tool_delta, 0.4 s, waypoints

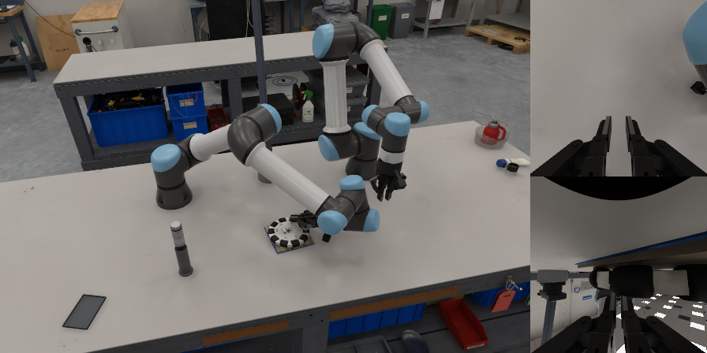R 83 901 1058, -83 32 45, -48 0 -88, 6. L 391 809 1066, -1 100 0, -98 -1 -20, 20. Camera 958, -2 56 83, 100 4 0

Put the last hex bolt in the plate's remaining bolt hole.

R505501501500500500494 L500500500
